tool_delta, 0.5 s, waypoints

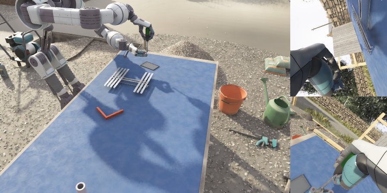R 28 663 1696, 19 98 -5, 96 -19 -19, 20, tips 22 37 153, 34 76 154, 10 79 154. L 34 807 1690, 98 18 -4, -1 27 96, 0, tips 24 -49 133, 28 -64 135, 9 -55 84. Base. Camera 968, 1 59 81, 100 -2 0

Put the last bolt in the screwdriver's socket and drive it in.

R500498511500500500485t502529490i498489496m499485493 L500500500500500500501t501497499i500503498m500500501 B500500500
